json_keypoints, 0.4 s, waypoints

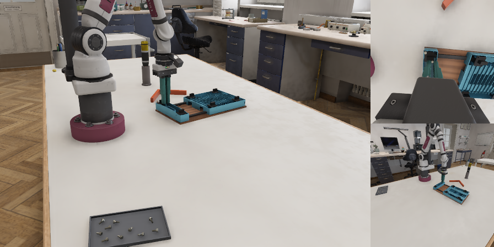R 263 91 808, 1 0 -100, 98 22 1, 6. Camera -106 -1009 1186, 35 86 -38, 93 -38 0
{"arm": {"points": [262.6, 91.5, 928.3, 250.6, 88.2, 808.2, 276.0, 93.9, 808.4]}}

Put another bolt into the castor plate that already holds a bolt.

{"arm": {"points": [263.3, 91.1, 928.1, 243.3, 86.5, 808.2, 283.3, 95.6, 808.1]}}
